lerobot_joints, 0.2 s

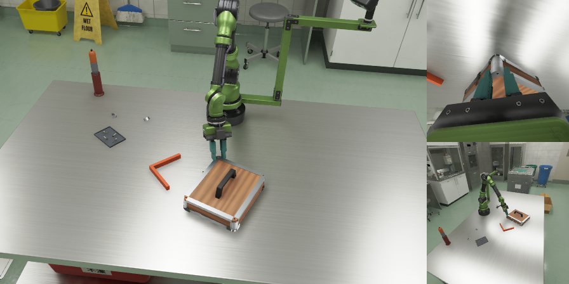R joints 5 11 0 136 25 20 -61, 345 2 67, 32 12 -94, -40 92 -2, 27. Camera 1494 81 1092, -76 -7 -64, -11 99 3
{"j1.pos": 4.6, "j2.pos": 10.6, "j3.pos": -0.5, "j4.pos": 136.1, "j5.pos": 24.7, "j6.pos": 20.4, "j7.pos": -61.0, "grip.pos": 29}

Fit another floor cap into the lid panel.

{"j1.pos": 4.7, "j2.pos": 10.6, "j3.pos": -0.3, "j4.pos": 136.1, "j5.pos": 25.1, "j6.pos": 20.2, "j7.pos": -61.2, "grip.pos": 45}
